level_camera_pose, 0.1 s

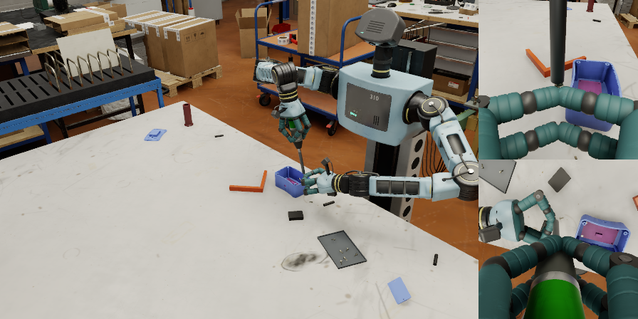R 154 661 1247, 17 98 -14, -72 22 66, 0, tips 21 -3 125, 19 8 128, -19 8 128, -19 -13 130. L 179 822 1225, -71 30 64, 67 0 74, 0, tips 19 5 108, 19 -4 108, -19 -5 109, -19 5 109. Base. Camera 929, -3 51 86, 100 6 0
R539665562517598486428522566000t500500500i500500500m500500500r500500500 L545705556429530564567500574000t500500500i500500500m500500500r500500500 B500500500

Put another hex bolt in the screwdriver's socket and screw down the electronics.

Rt497511493i500472480m500472480r500534477 Lt500495496i500508494m500510492r500490493
